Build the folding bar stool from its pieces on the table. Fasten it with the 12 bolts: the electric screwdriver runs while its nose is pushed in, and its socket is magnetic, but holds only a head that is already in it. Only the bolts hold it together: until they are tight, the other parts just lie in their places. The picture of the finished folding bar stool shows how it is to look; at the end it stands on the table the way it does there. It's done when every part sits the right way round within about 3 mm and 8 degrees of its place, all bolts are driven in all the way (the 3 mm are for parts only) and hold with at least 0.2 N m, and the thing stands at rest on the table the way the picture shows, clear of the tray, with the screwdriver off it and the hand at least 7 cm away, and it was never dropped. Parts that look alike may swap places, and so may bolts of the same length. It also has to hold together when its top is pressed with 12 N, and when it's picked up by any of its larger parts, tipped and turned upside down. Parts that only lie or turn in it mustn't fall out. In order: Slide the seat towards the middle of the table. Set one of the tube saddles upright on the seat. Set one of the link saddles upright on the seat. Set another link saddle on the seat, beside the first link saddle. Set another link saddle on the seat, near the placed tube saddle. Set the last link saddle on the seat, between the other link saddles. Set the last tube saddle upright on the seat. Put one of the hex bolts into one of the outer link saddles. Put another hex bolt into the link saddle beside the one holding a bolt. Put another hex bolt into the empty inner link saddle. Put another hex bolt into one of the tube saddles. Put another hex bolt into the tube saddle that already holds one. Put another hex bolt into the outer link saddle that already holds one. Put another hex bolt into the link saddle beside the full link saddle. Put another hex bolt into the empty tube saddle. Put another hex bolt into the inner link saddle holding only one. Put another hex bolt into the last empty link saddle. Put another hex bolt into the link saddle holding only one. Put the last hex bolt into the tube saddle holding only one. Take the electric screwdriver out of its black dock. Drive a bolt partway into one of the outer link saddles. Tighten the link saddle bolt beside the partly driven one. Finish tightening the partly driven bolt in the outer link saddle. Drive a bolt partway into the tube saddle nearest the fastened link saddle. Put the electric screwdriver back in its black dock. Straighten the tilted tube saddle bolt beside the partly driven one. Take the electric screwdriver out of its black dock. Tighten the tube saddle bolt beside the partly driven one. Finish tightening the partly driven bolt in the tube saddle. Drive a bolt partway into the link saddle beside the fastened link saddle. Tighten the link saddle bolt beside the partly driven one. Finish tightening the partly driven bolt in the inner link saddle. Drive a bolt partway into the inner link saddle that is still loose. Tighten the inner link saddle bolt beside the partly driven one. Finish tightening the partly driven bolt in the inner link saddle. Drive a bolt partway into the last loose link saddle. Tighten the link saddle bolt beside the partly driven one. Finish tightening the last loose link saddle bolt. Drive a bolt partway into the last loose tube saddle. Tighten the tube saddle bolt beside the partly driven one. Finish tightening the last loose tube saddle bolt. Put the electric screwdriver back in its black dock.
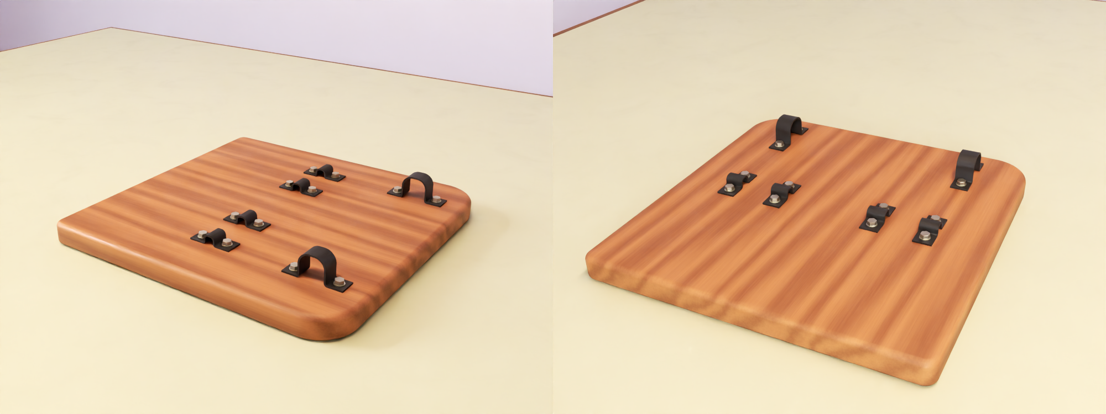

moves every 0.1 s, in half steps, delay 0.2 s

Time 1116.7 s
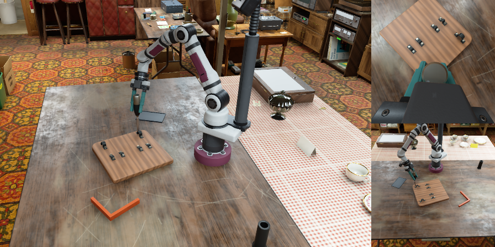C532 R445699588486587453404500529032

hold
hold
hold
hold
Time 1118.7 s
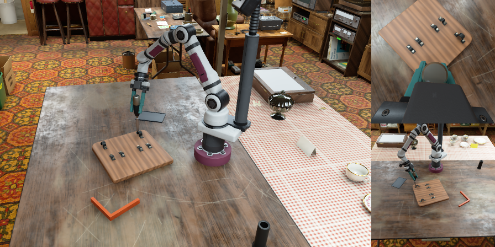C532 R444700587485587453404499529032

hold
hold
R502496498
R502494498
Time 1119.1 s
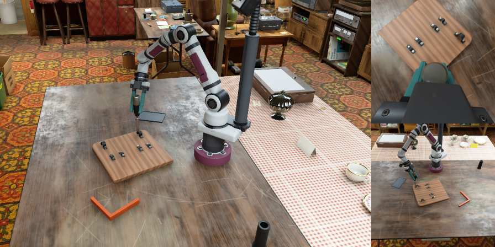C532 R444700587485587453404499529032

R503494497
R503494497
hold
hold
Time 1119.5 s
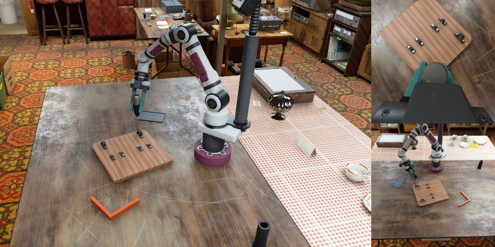C532 R445699587485587454404499529032

hold
hold
hold
hold
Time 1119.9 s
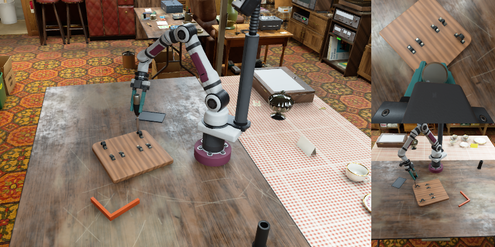C532 R445699587485587454404499529032

hold
hold
hold
hold
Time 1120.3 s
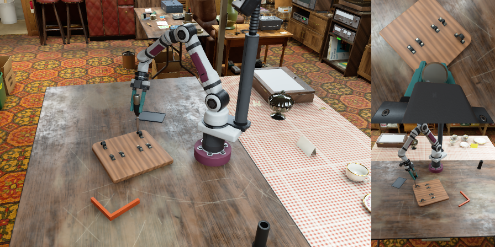C532 R445699587485587454404499529032

hold
hold
hold
hold
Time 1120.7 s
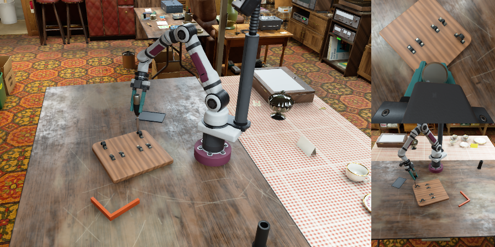C532 R445699587485587454404499529032

hold
hold
hold
hold
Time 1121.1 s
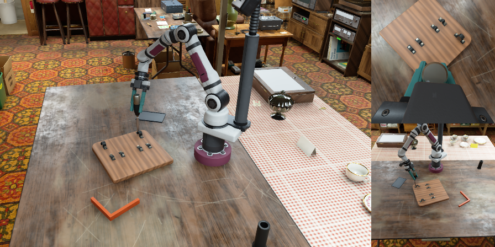C532 R445699587485587454404499529032

hold
hold
hold
hold
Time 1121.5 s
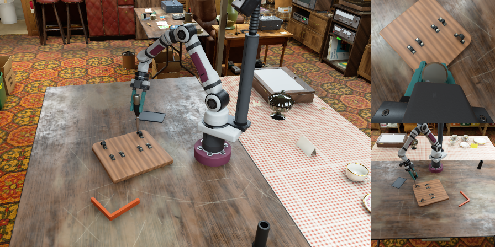C532 R445699587485587454404499529032

hold
hold
hold
hold
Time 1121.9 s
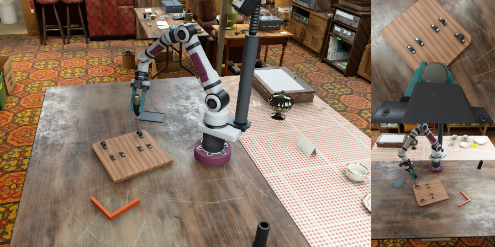C532 R445699587485587454404499528032

hold
hold
hold
hold
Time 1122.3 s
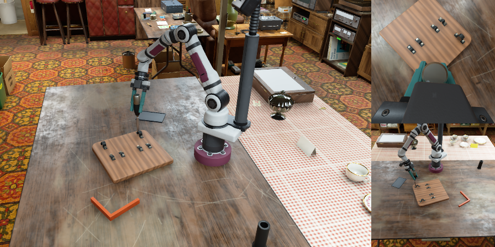C532 R445699587485587454404499529032

hold
hold
hold
hold
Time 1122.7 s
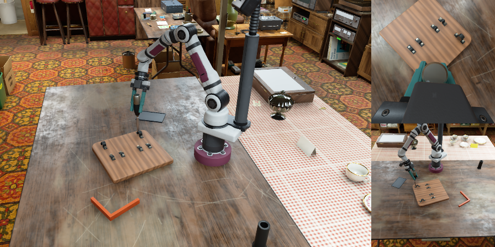C532 R445699587485587454404499529032

hold
hold
hold
hold
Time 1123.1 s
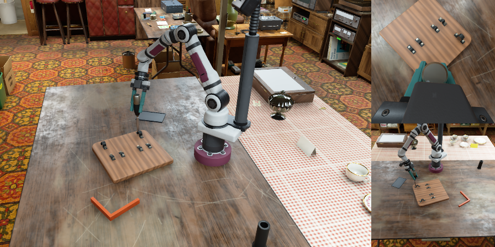C532 R445699587485587454404499529032

hold
hold
hold
hold
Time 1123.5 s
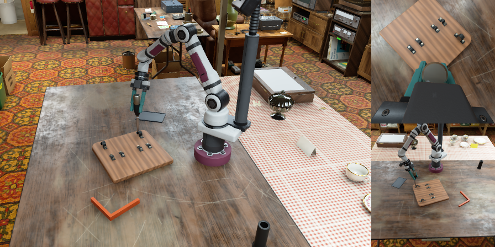C532 R445699587485587454404499528032

hold
hold
hold
hold
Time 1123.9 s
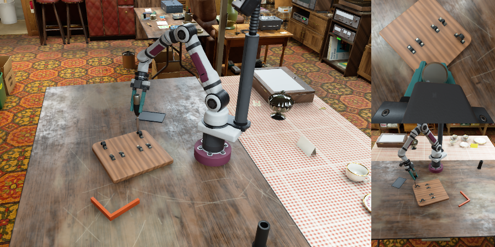C532 R445699587485587454404499529032

hold
hold
hold
hold
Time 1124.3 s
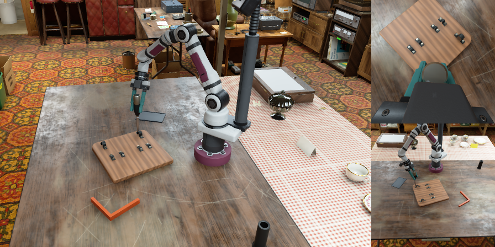C532 R445699587485587454404499529032

hold
hold
hold
hold
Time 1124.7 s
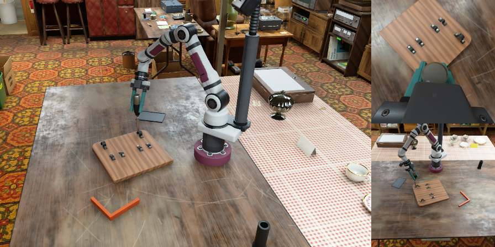C532 R445699587485587454404499529032

hold
hold
hold
hold
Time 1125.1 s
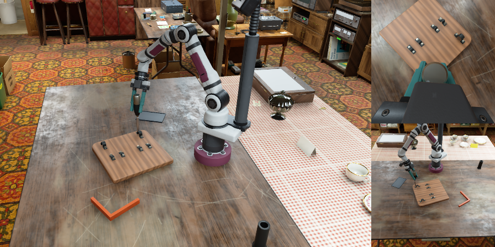C532 R445699587485587454404499529032

hold
hold
hold
hold
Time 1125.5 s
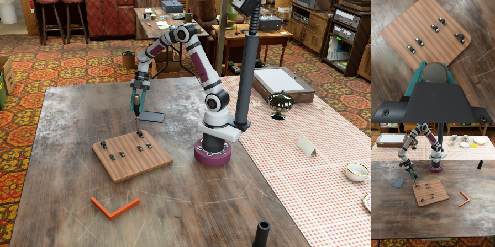C532 R445699587485587454404499528032

hold
R499492504
R496484509
R494480509498500500500
